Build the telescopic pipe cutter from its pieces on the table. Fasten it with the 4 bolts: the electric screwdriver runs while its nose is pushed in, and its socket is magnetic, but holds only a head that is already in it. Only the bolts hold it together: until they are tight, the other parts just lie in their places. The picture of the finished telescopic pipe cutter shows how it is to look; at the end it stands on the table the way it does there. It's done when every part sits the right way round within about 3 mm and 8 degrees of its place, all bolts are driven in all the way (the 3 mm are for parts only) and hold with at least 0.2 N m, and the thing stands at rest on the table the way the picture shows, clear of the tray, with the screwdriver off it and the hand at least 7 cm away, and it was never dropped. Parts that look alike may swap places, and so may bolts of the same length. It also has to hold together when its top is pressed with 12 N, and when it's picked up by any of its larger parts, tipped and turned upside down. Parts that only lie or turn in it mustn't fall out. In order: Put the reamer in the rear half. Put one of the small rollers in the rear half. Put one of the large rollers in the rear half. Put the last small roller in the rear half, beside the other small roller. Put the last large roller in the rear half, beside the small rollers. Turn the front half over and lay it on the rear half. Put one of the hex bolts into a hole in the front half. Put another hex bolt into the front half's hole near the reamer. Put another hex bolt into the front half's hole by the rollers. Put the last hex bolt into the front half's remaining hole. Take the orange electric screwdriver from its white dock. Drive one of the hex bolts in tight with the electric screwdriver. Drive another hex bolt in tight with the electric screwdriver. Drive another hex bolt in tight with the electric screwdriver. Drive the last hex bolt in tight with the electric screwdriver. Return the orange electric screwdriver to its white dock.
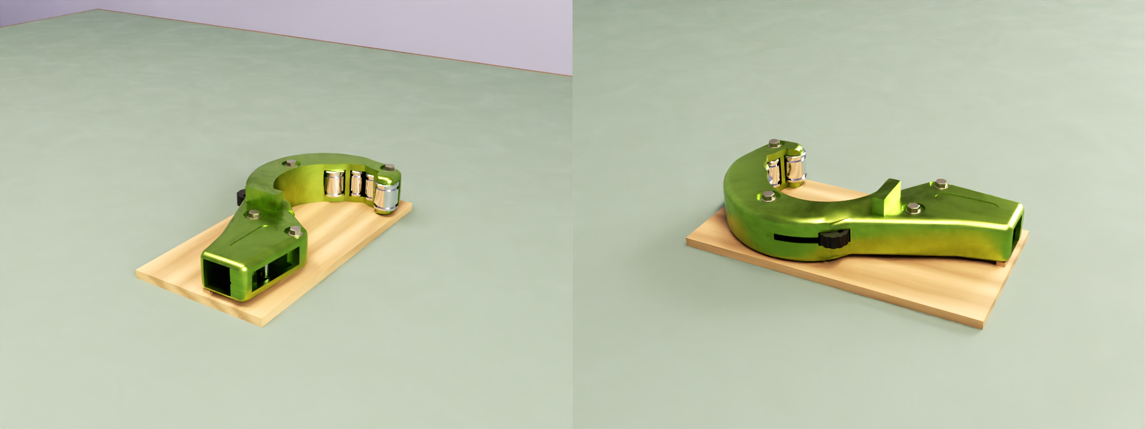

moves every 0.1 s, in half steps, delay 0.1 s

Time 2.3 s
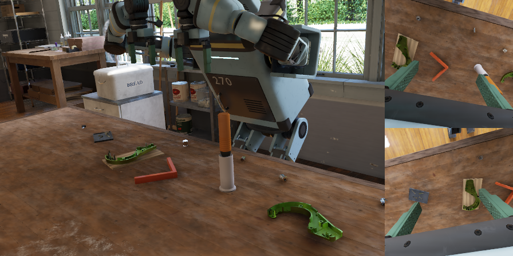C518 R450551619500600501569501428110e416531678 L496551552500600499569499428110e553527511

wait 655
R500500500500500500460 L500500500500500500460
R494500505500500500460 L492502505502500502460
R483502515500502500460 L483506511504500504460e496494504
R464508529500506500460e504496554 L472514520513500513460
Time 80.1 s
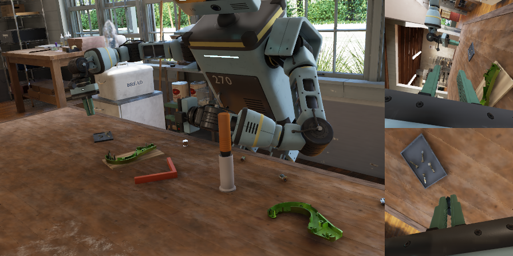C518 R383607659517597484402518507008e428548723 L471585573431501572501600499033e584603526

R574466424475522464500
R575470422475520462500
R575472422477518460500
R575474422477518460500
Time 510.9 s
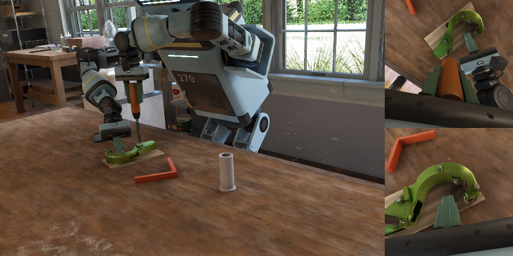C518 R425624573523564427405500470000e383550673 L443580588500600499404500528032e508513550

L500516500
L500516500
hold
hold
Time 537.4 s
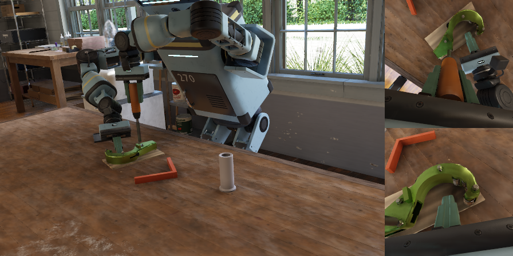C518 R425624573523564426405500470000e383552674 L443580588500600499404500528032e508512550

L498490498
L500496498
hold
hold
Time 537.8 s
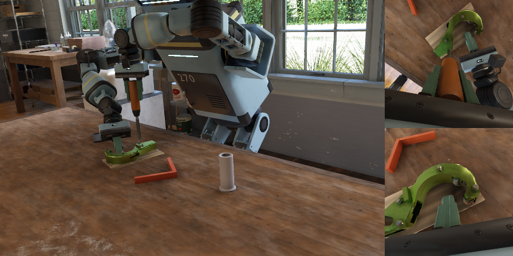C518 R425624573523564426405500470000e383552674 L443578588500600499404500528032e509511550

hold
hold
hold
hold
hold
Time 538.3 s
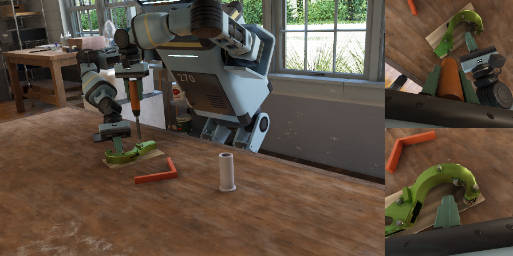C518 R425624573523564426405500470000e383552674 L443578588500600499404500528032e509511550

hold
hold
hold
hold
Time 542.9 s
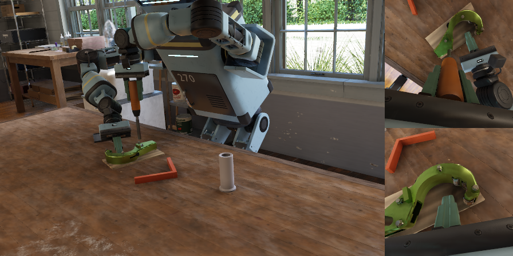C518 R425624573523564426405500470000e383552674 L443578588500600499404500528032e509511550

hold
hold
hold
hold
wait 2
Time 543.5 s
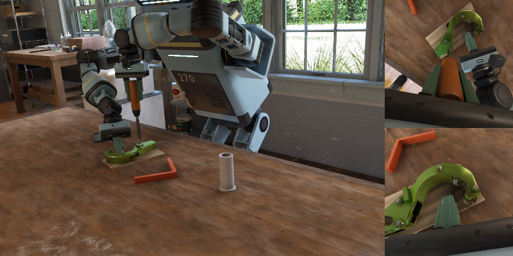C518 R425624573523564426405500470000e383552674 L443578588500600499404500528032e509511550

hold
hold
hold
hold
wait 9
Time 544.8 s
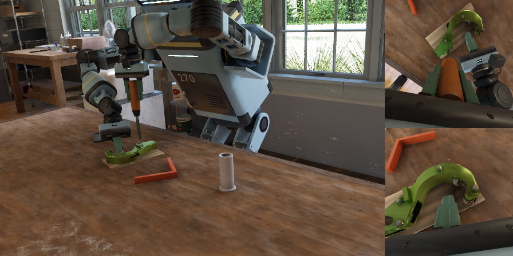C518 R425624573523564426405500470000e383552674 L443578588500600499404500528032e509511550

hold
hold
hold
hold
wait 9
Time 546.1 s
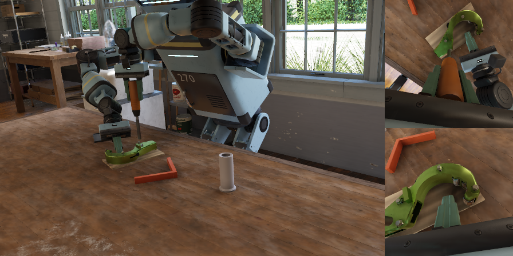C518 R425624573523564426405500470000e383552674 L443578588500600499404500528032e509511550

hold
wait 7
L498502500
L496504500
L496506500
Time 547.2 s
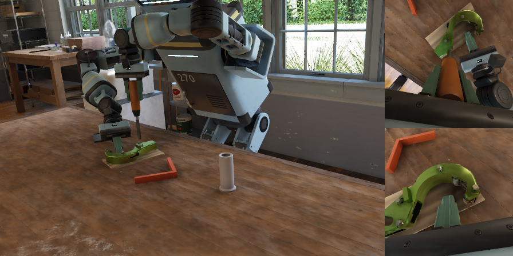C518 R425624573523564426405500470000e383552674 L443578588500600499404500528032e509511550

L498508500
L500508498
L498506498
L498506498
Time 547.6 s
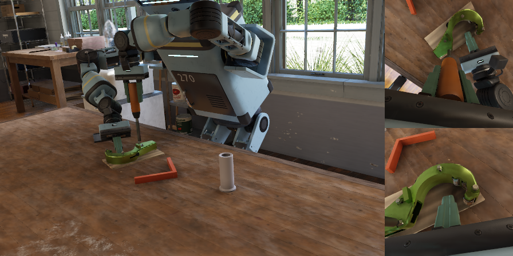C518 R425624573523564426405500470000e383552674 L443580588500600499404500528032e508512550

L500506500
L500512498
L500516498
L498518498
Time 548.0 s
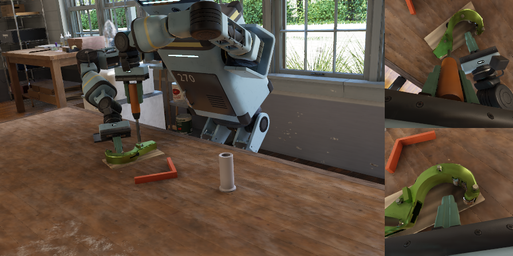C518 R425624573523564426405500470000e383552674 L443581588500600499404500528032e508513550

L500518500
hold
hold
L503518492
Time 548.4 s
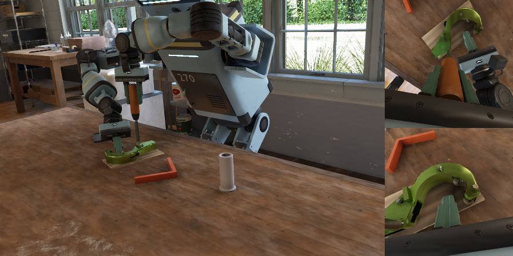C518 R425624573523563426405500470000e383552674 L442581589498600501404498528032e508513549

hold
hold
hold
L504516496
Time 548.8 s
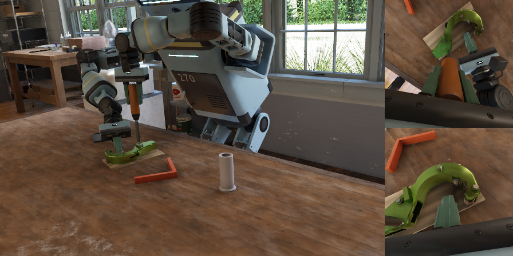C518 R425624573523564426405500470000e383552674 L442581588498600499404498528032e508513550

L507514493
L503508492
L500500498
L502492500
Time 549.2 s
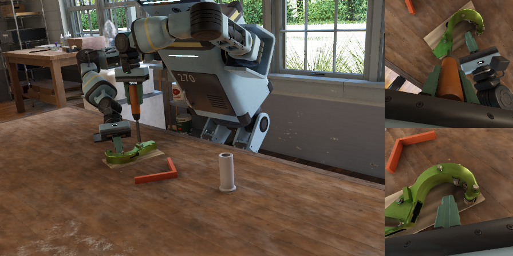C518 R425624573523564426405500470000e383552674 L443581588499600499404500528032e508513550

L504488500
L500486500
L498488498
L498494498
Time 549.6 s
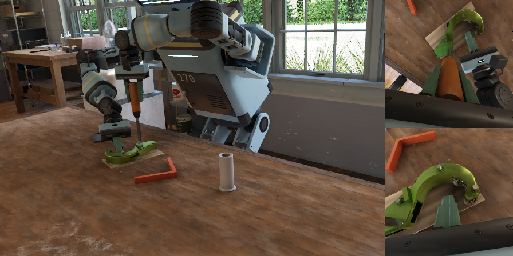C518 R425624573523564426405500470000e383552674 L443579588500600500404500528032e508512550

hold
hold
hold
hold
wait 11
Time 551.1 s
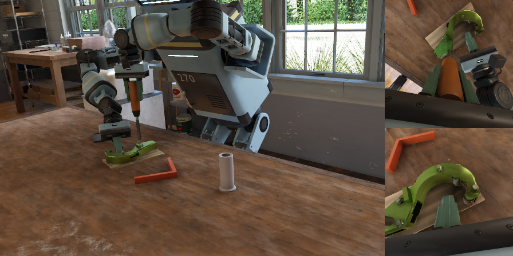C518 R425624573523564426405500470000e383552674 L443578588500600499404500528032e508512550

hold
hold
hold
hold
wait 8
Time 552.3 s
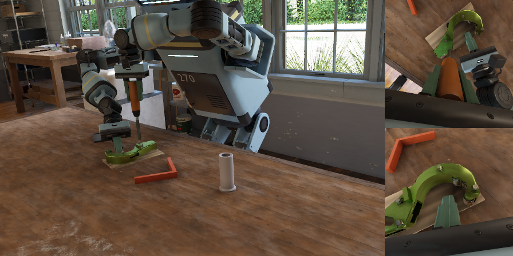C518 R425624573523564426405500470000e383552674 L443578588500600499404500528032e508512550

hold
hold
hold
hold
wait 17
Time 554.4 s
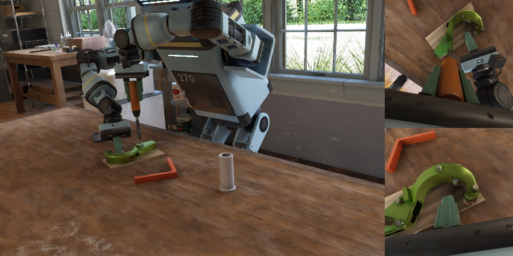C518 R425624573523564426405500470000e383552674 L443578588500600499404500528032e508512550

hold
hold
hold
hold
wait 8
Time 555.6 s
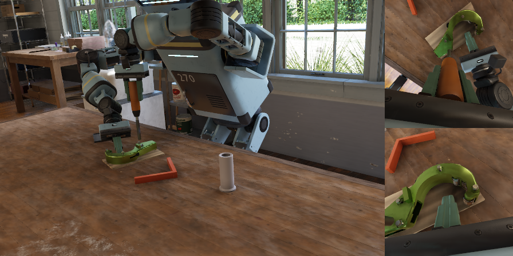C518 R425624573523564426405500470000e383552674 L443578588500600499404500528032e508512550

hold
hold
hold
hold
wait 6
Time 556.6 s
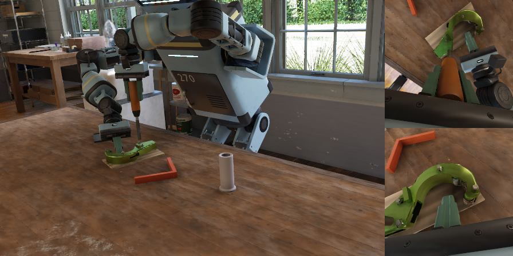C518 R425624573523564426405500470000e383552674 L443578588500600499404500528032e508512550

hold
hold
hold
hold
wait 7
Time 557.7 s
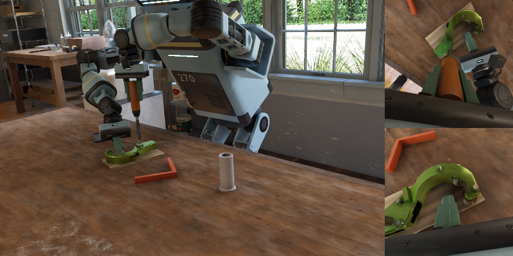C518 R425624573523564426405500470000e383552674 L443578588500600499404500528032e508512550

hold
hold
hold
hold
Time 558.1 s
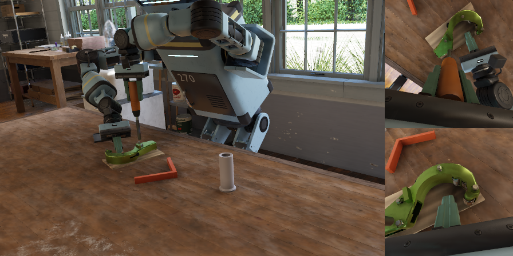C518 R425624573523564426405500470000e383552674 L443578588500600499404500528032e508512550

hold
hold
hold
hold
hold
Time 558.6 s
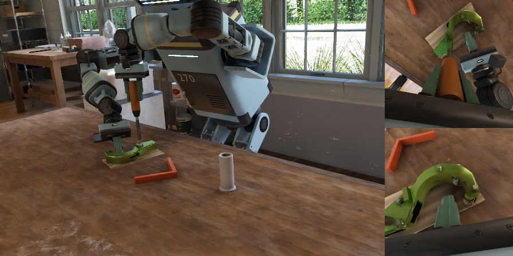C518 R425624573523564426405500470000e383552674 L443578588500600499404500528032e508512550

hold
hold
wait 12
L498502498
L498504498
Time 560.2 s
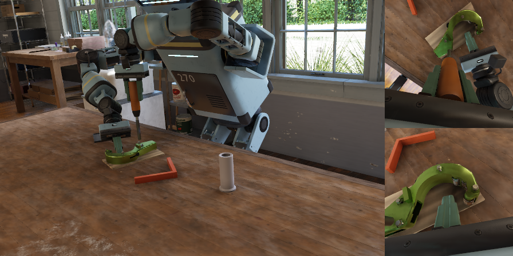C518 R425624573523564426405500470000e383552674 L443578588500600499404500528032e508512550

L498506500
L498506500
L498504500
L498504500
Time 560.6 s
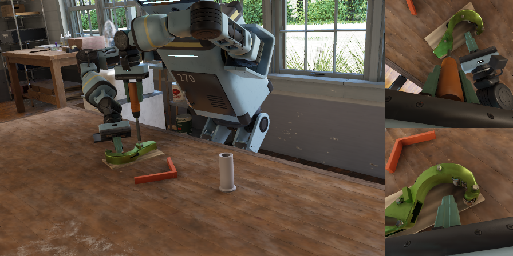C518 R425624573523564426405500470000e383552674 L443580588500600499404500528032e508512550

L498506500
L498508500
L500510498
L500514498
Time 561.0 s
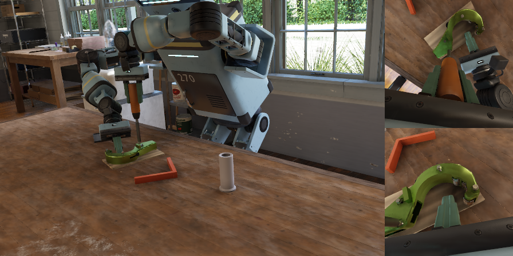C518 R425624573523564426405500470000e383552674 L443580588500600499404500528032e508513550

L498516498
L498518498
hold
L502516498
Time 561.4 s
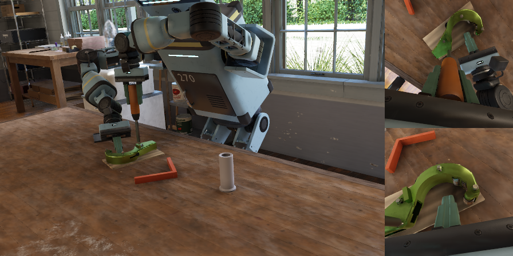C518 R425624573523564426405500470000e383552674 L442581588499600499404499528032e508513550

hold
hold
hold
hold
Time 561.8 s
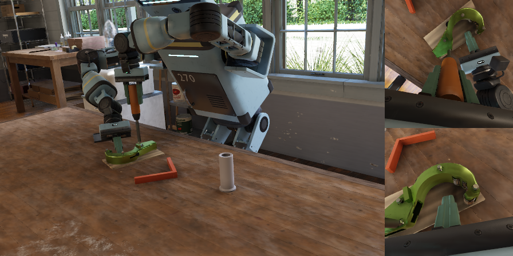C518 R425624573523564426405500470000e383552674 L442581588500600500404500528032e507514550

L504514498
L506512495
L503506492
L500498496
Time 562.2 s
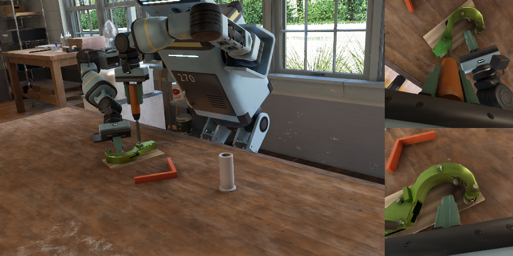C518 R425624573523564426405500470000e383552674 L443581588500600500404500528032e508514549

L500492498
L502488500
L500486500
L500488500
